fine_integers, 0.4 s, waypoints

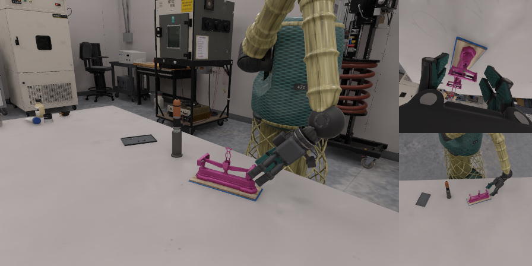R 652 -139 79, -12 -64 -76, 98 -19 0, 78. Camera 1378 -160 429, -92 -22 -32, -24 97 3
65152,-13946,7946,20060,16450,-7372,7791

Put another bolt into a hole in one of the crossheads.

65370,-12669,10855,20068,16445,-7353,7789
